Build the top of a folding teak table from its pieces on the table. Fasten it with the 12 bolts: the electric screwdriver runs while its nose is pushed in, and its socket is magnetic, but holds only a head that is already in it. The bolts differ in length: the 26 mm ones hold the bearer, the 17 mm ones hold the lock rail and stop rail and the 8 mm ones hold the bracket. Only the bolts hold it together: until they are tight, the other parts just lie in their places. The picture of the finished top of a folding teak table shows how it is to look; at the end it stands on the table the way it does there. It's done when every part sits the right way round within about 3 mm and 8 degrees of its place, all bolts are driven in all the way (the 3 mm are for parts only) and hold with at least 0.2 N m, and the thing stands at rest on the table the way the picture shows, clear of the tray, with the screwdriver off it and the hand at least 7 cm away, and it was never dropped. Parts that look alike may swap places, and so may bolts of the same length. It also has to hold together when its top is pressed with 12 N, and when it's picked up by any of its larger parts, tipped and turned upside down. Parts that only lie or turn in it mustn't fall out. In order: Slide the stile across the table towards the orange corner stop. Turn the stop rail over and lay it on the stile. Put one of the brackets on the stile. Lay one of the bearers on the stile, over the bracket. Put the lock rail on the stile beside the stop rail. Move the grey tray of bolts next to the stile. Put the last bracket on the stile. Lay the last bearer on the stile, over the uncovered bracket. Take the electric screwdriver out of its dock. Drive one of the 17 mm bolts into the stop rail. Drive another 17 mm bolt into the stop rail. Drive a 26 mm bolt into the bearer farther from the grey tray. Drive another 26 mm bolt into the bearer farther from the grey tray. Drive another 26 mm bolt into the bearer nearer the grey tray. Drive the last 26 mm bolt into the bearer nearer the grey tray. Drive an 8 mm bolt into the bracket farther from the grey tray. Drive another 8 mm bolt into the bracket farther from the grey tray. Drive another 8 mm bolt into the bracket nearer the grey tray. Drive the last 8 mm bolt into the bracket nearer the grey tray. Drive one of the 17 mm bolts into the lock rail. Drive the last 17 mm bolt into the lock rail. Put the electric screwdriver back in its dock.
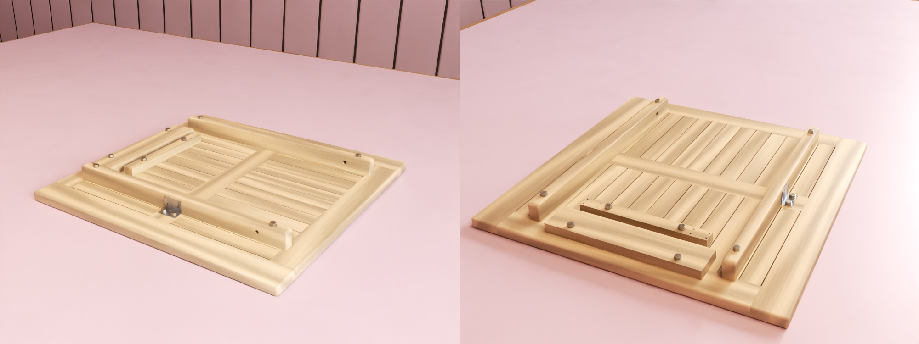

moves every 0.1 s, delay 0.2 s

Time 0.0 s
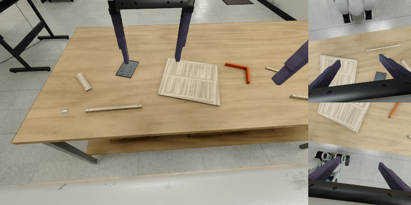C555 R593556303500600501600500506128e634504242 L501556323500600498400499493128e435495289 E496555

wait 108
E488497
E462489
E429480
E402473
E393471
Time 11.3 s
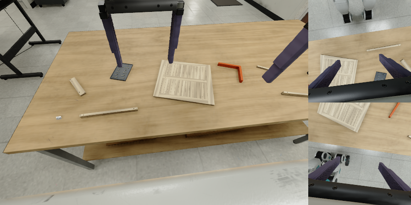C554 R586556311500600501599500514128e632504253 L493557323500600498401499485128e430496283 E491554

E404474
E434482
hold
hold
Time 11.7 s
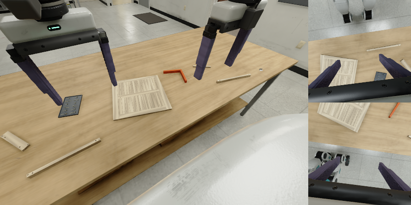C547 R545559337499600500584500554128e611507304 L456559309500600498417499445128e415498246 E467547

hold
hold
hold
hold
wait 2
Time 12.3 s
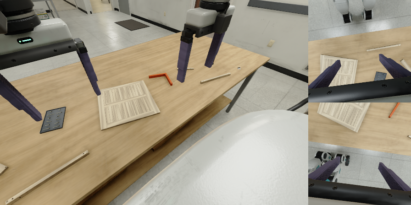C546 R536559339499600500579500561128e605507312 L449560304501600498421499438128e414498238 E462546

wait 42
B500500498
R502500500 L502500501 B500500493
R507500499500502500500 L505500503500502500500 B500500486
R512500498500503500500 L509500506500503500500 B500500477
R514500497500503500500 L511500507500503500500 B500500469
R515500496500503500500 L511500507500503500500 B500500462
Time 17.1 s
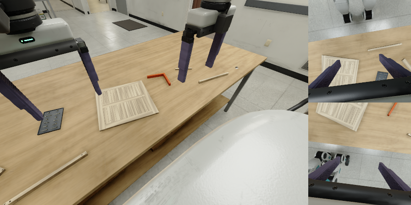C546 R537559339499600500580500560128e606508312 L450560305501600498421500439128e415499239 E462546

R515500496500503500500 L511500507500503500500 B500500456
R514500497500503500500 L511500506500503500500 B500500450
R513501497500503499500 L510500506500504500500 B500500443
R513501497500503499500 L509500506 B500500437
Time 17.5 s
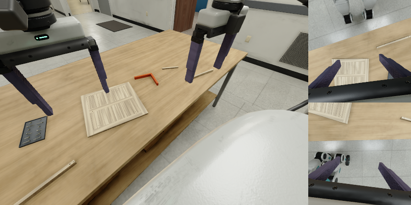C546 R543559338499600501583501556128e610517311 L455560308501600498418499443128e418499243 E462546

R512500496499503499500 L510500505501503500500 B500500433
R511500496e505505495 L509500505 B500500429
R511507495497502497500e506498492 L507500504500502500500 B500500425
R517529486489502490500e503495495 L506499503500502500500 B500500422
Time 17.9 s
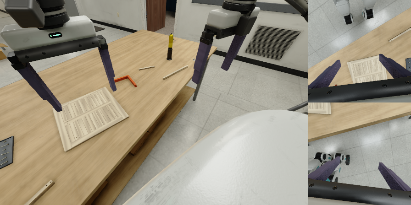C546 R549559336499600500585501552128e612526312 L459560310501600498415500447128e422500245 E462546

R518535483486502488500e501495498 L506499503 B500500419
R510517490 L505501503500501500500 B500500418
R504502497499500498500 L503501501500501500500 B500500417
L502500500 B500500417
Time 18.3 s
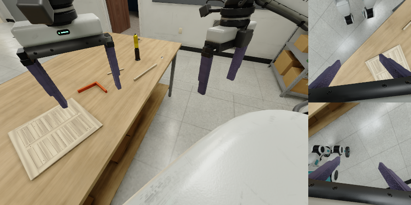C546 R555569331509599488587498550128e613525310 L462559312501600498414500449128e425500247 E462546

B500500418
L500500500 B500500420
R500500500 L498499500 B500500422
R499500500 L497499499 B500500424
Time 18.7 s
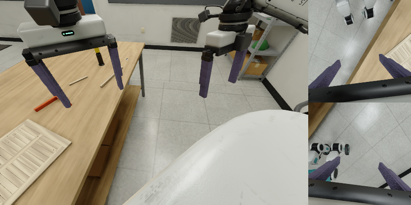C546 R556569331511598487587497550128e616525307 L463560313501600498414499450128e427500251 E462546

R496496503501500502500 L496500498501499500500 B500500428
R489479511508499507500e500500500 L495500497 B500500432
R482462517515498512500e500501501 L494500497500498500500 B500500437
R485475511510498508500e498495501 L493500496 B500500443
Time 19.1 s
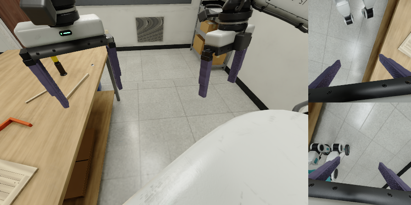C546 R555569331510599487587498550128e613524310 L462560312501600498414500449128e425500247 E462546

R488494505503498502500e496489502 L492500495500498500500 B500500449
R488503503499498499500e495486502 L491501495500497500500 B500500455
R488500503500497499500 L490500495500497500500 B500500462
R488500503500497500500e494484501 L490500494500497500500 B500500469
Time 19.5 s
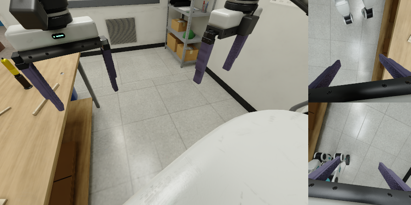C546 R549559336499600501585501553128e612523310 L459560310500600498415499447128e422500245 E462546

R487500503500497500500 L489499494500497500500 B500500477
R485501504500497500500 L489500494500497500500 B500500484
R485500504500496500500e491484503 L489501493500496500500 B500500492
R485499503500496501500 L489500492500496500500 B504500498
